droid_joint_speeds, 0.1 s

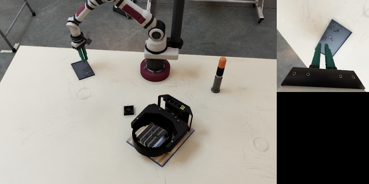R joints 92 44 94 -16 57 17, -15 -408 55, -1 12 -99, 83 -55 -7, 12. Camera 1338 30 1267, -68 -6 -73, -9 100 0

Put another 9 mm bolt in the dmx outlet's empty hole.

[0.21, 0.17, -0.19, 0.15, -0.16, -0.34, 0.85]
